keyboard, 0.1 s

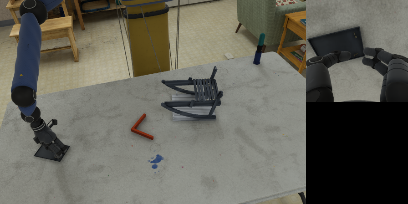R -542 1006 799, 11 99 -2, 84 -10 -53, 30, tips 0 -27 158, 15 25 160, -15 25 160. Base. Camera 1038, -5 66 75, 100 7 0

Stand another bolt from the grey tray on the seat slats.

> x3 thumb 0 2 0 index 0 -3 0 middle 0 -2 0
